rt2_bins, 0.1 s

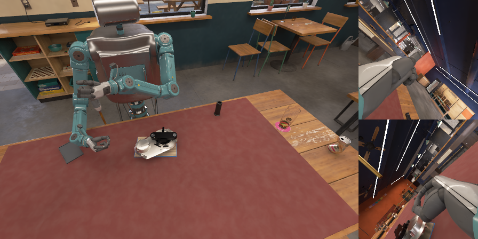R 478 -164 141, 1 99 12, 100 -2 9, 0, tips 18 41 105, 19 54 107, 6 45 63. L 462 -220 465, -9 -98 16, -99 7 -15, 0, tips 66 -95 80, 22 -39 74, 5 -41 74. Base. Camera 1105 17 850, -67 21 -71, 29 96 1

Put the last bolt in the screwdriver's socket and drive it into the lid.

0 128 129 128 130 130 126 255 128 128 128 128 128 128 128 128 128 128 127 128 128 128 128 255 128 128 128 128 128 128 128 128 128 128 128 128
